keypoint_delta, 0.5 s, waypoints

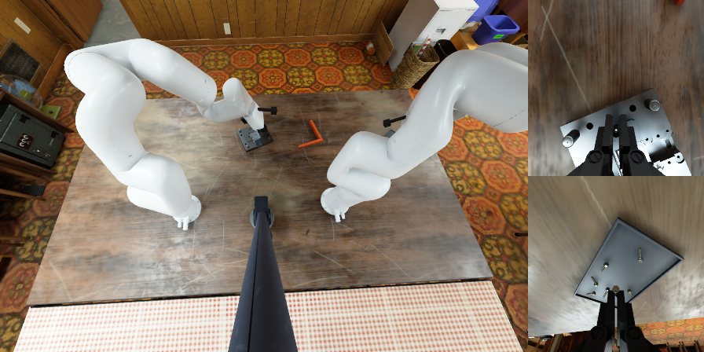R 666 710 482, 27 96 -9, 27 2 96, 2. L -6 722 538, 42 91 2, 5 0 -100, 6. Camera 782, 0 93 36, 100 0 0

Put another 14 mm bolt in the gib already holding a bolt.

R418480514446508506442510498 L500501500501501485499500515
